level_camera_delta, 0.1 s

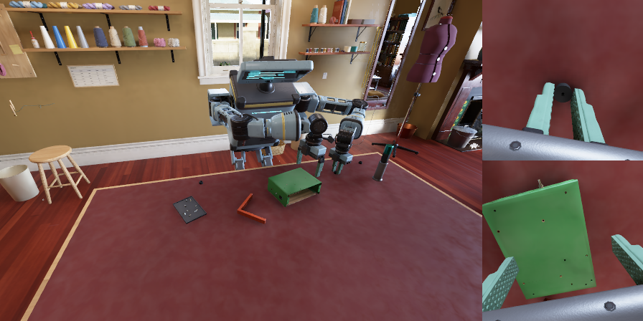R 301 525 827, -3 100 -1, 46 0 -89, 110. L 534 668 1019, 0 100 1, 47 1 -88, 21. Base. Camera 688, 0 51 86, 100 0 0

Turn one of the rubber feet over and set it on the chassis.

R500500500500500500500 L500500500500500500495 B500500500
